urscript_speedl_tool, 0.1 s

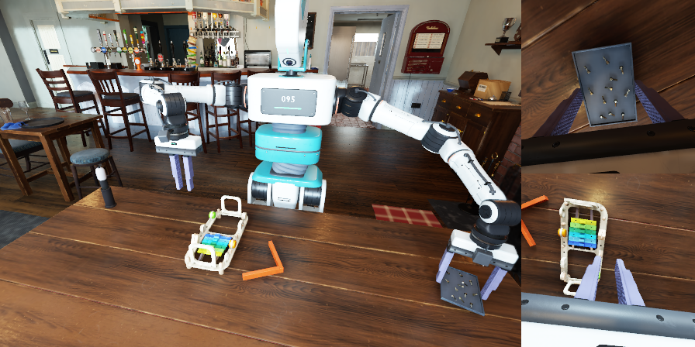R -243 396 703, 0 100 1, -98 0 22, 27. L 591 611 503, 0 100 0, 85 0 -53, 96. Base. Camera 644, 0 45 89, 100 -1 0

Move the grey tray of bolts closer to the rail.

speedl(in_tool([0.000, 0.000, 0.000, 0.00, 0.00, 0.00]), a=5) # right
rq_move(202) # right
speedl(in_tool([-0.033, -0.102, -0.077, 0.00, 0.01, -0.05]), a=5) # left
rq_move(84) # left
set_base([0.000, 0.000, 0.00])
